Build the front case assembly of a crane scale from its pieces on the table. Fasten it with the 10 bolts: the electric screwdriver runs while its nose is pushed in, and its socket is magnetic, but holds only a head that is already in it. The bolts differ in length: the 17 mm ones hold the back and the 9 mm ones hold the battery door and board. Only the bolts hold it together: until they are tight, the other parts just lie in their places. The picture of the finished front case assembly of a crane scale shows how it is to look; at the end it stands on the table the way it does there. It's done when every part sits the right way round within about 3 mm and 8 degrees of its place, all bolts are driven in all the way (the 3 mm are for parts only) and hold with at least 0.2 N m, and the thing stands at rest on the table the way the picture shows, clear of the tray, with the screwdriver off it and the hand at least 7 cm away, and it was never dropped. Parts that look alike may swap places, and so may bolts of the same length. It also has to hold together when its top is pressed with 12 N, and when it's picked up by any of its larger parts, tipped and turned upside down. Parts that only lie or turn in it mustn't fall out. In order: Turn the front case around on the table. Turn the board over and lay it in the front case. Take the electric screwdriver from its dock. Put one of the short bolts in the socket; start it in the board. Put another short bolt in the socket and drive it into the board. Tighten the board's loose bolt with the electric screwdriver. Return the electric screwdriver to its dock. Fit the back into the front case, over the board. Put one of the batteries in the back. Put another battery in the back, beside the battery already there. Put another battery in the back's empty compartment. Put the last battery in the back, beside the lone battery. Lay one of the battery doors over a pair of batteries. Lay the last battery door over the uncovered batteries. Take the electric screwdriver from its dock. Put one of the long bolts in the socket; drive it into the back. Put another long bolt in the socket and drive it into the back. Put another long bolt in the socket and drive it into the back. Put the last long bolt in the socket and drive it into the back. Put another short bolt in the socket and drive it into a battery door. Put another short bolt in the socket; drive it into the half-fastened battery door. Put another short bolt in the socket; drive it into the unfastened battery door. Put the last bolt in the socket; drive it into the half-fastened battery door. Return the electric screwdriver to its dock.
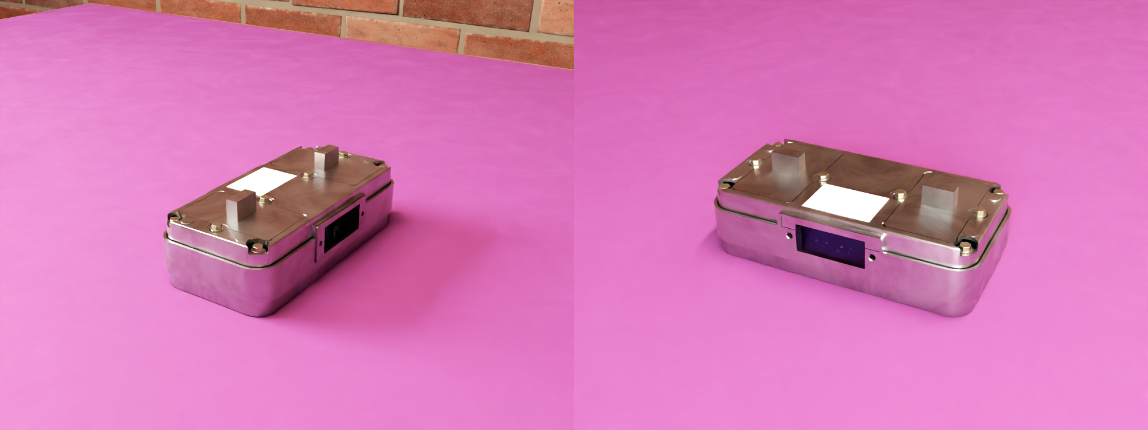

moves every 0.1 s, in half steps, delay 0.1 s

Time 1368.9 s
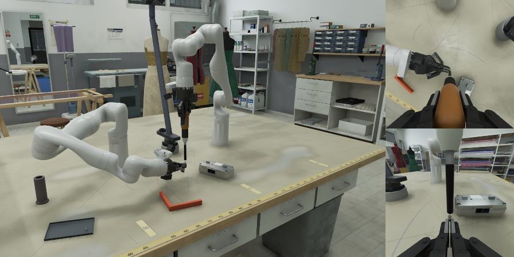C516 R486638577556528578581501441002e367586507 L487587580498600499538501592036e520490651

L500498500500530500500
L500500500500518500500
L500498500
hold
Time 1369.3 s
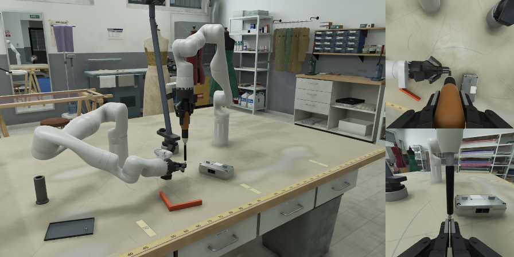C516 R486638577556528578581501442002e367586507 L487587580498600500554501584036e521490650

hold
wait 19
L500500500
L498502499501500498500
L496506498
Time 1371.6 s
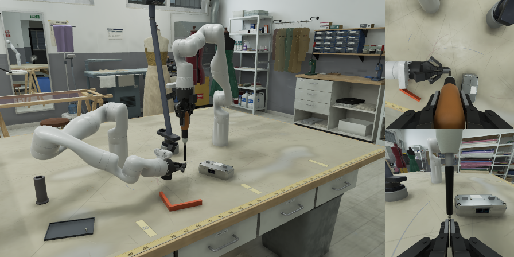C516 R486638577556528578581501441002e367586507 L487587580498600500554501584036e521490650

L496506498
L501506498
L502504501
L502502501
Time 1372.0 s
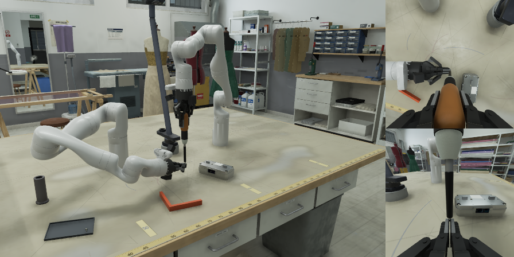C516 R486638577556528578581501441002e367586507 L486589580499600500554501584036e520491649

L500500500
hold
hold
hold
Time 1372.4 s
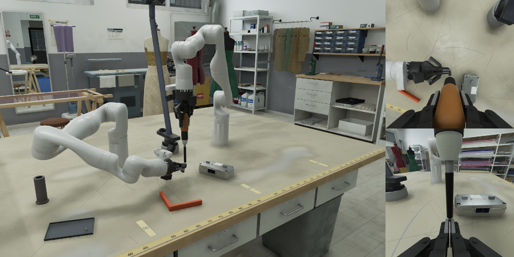C516 R486638577556528578581501441002e367586507 L486589580499600500554501584036e520491649

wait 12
L500498500
L500498500500492500500
L500498500500478500500
L500498500500468500500
L500498500500464500500
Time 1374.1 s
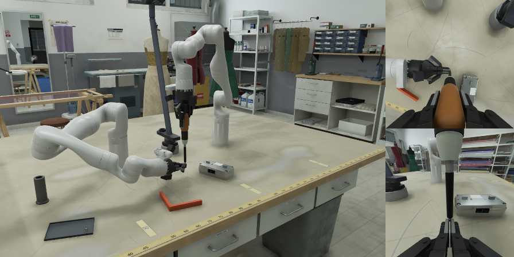C516 R486638577556528578581501442002e367586507 L486589580499600500544501590036e519491649

L501498498500464500500
L501500498500464500500
L500500500500464500500
L500500500500464500500
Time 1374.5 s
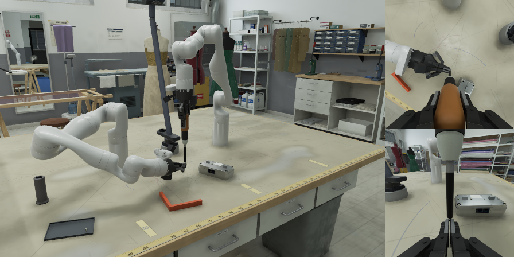C516 R486638577556528578581501441002e367586507 L487589580498600500518500598036e518491650

L500498500500464500500
L500498500500464500500
L500498500500464500500
L500498500500464500500
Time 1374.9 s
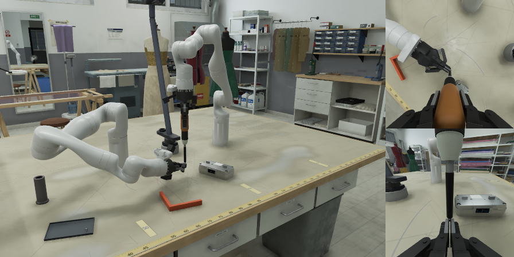C516 R486638577556528578581501442002e367586507 L487589579499600499491501600036e516491651

L500498500500464500500
L502500501500464500500
L503500499500464500500
L502498501500464500500
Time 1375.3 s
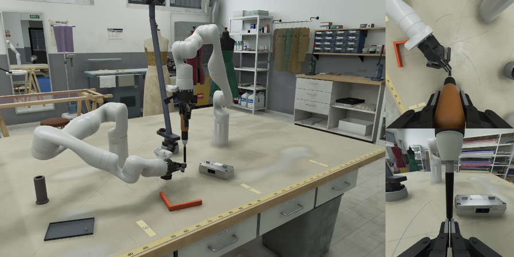C516 R486638577556528578581501441002e367586507 L487589579499600499464501593036e514491652

L500498500500464500500
L500498500500482500500
L500498500500506500500
L500500500500514500500
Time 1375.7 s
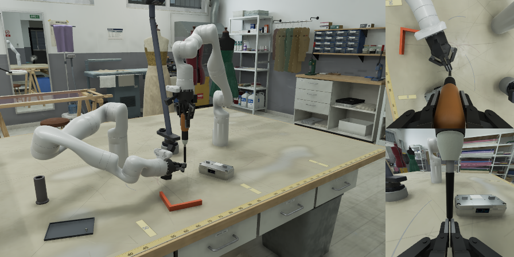C516 R486638577556528578581501441002e367586507 L488589579499600499448501586036e514491652

hold
hold
hold
L500500500
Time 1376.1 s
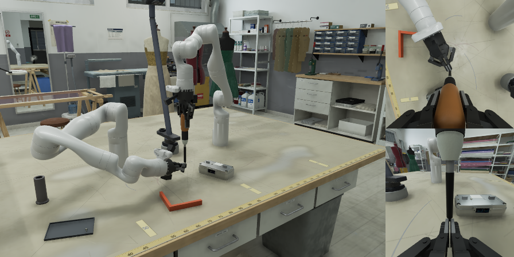C516 R486638577556528578581501442002e367586507 L487589579499600499453501588036e514491652

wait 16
L500498500
L500496500
L502496501
hold
hold
L500498500
L500500500
L500500500500510500500
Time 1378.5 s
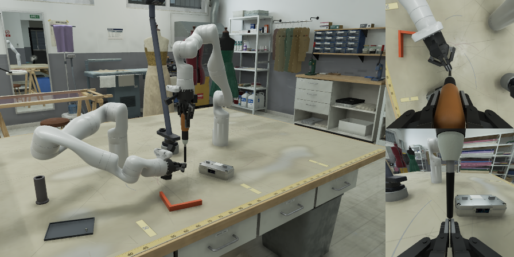C516 R486638577556528578581501442002e367586507 L488589580499600499453501588036e514491652

L500500500500524500500
L498500499500534500500
L498500499500536500500
L497500501500536500500
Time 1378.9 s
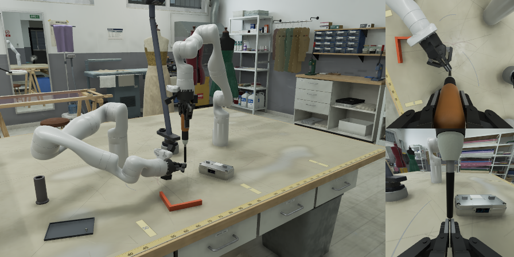C516 R486638577556528578581501441002e367586507 L487589579499600499470501595036e515491651

L500500500500536500500
L500498500500536500500
L500498500500536500500
L499500502500536500500
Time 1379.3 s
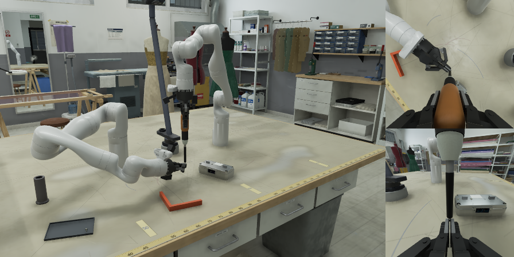C516 R486638577556528578581501441002e367586507 L487589580498600500497500600036e517491651

L500500500500536500500
L500500500500536500500
L498498499500536500500
L498496499500536500500
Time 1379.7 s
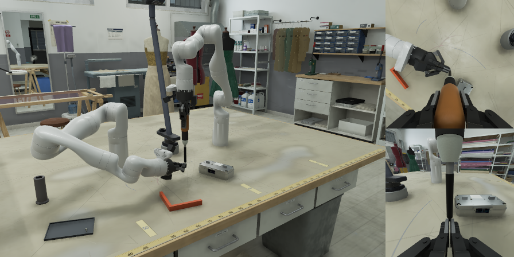C516 R486638577556528578581501442002e367586507 L487589580499600500524500597036e518491650

R500500500 L500496500500536500500
L499496502499536502500
L499496502500536500500
L500496500500534500500
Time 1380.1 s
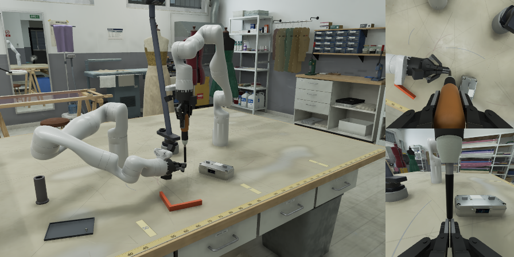C516 R486638577556527578581501441002e367586507 L487589580499600500546500589036e520491649

L500498500500516500500
L500498500499494502500
L500498500500488500500
hold
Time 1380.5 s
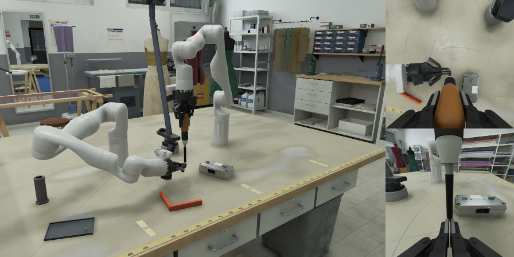C516 R486638577556527578581501441002e367586507 L486589580498600500555501583036e520491649

L500498500500498500500
hold
L500498500
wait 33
R500502500500500500503
hold
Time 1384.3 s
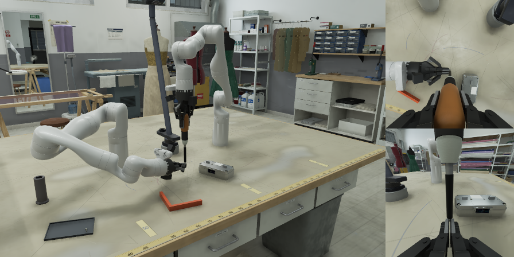C516 R486638577556528578581501442002e367586507 L486589580498600500554500584036e520491649

hold
hold
hold
hold
hold
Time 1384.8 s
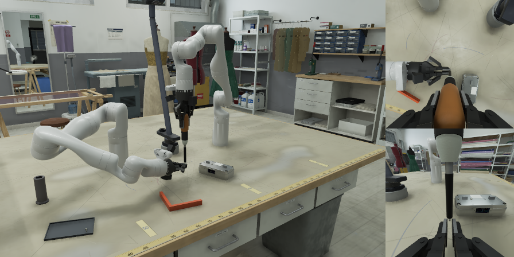C516 R486638577556528578581501442008e367587507 L486589580498600500554500584036e520491649

hold
hold
hold
hold
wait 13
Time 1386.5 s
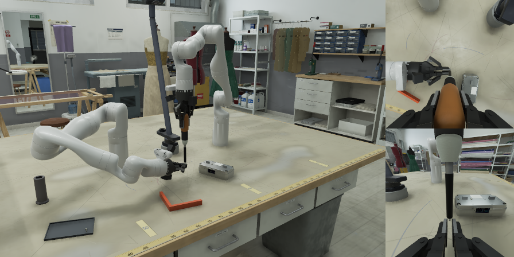C516 R486638577556528578581501442008e367587507 L486589580498600500554500584036e520491649

hold
hold
hold
hold
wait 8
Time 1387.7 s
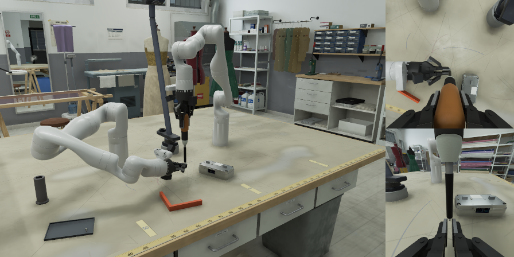C516 R486638577556528578581501442008e367587507 L486589580498600500554500584036e520491649

hold
hold
hold
hold
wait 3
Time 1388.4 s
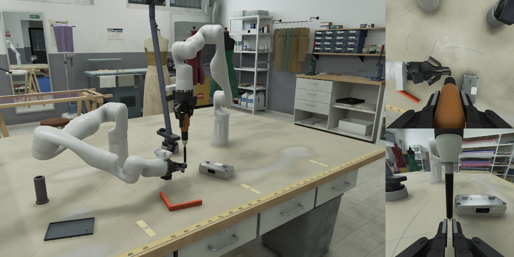C516 R486638577556528578581501442008e367587507 L486589580498600500554500584036e520491649

hold
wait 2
L503498504
L511496514
L525494522497494501500
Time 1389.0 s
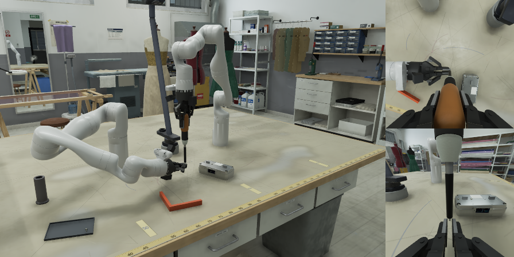C516 R486638577556528578581501442008e367587507 L487589580498600501554500584036e520491649

L545494521497478501500
L561494516499462502500
L572496508500448500500
R503500499 L576496501500442500500
